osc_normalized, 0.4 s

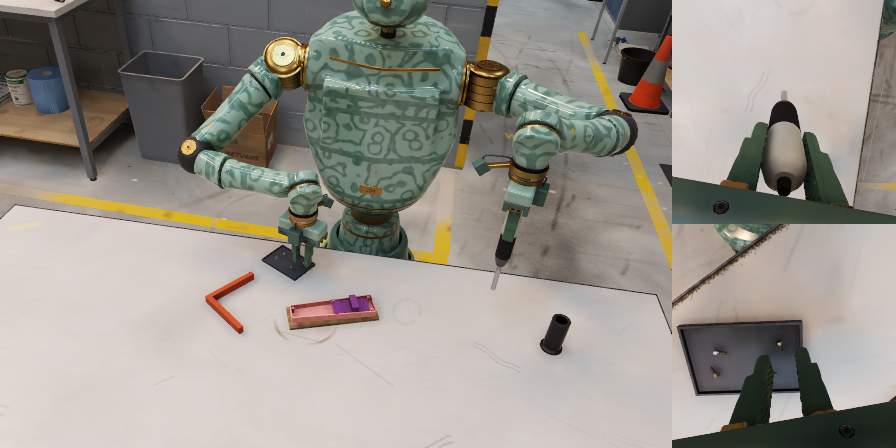R 343 -140 793, 0 0 -100, 32 95 0, 22. L 464 300 1054, 0 0 -100, -97 26 0, 30. Base. Camera 1409 75 1739, -79 -10 -61, -16 99 5

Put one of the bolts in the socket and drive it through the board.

[0.001, 0.001, -0.016, 0.000, 0.000, 0.000, 0.61, -0.055, -0.563, -0.005, 0.000, 0.000, 0.000, 1.00, 0.000, 0.000, 0.000]
